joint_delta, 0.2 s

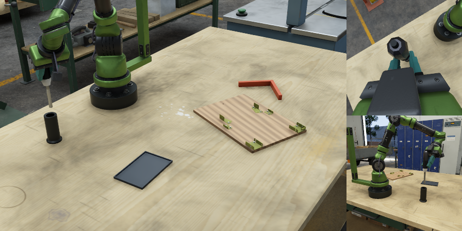R joints 52 17 -14 98 -61 116 100, 56 -317 991, -59 23 -77, 35 94 1, 28. Camera 1063 -1059 1503, -53 70 -48, 80 59 -2

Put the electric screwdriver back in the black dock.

R508500492504502503509472
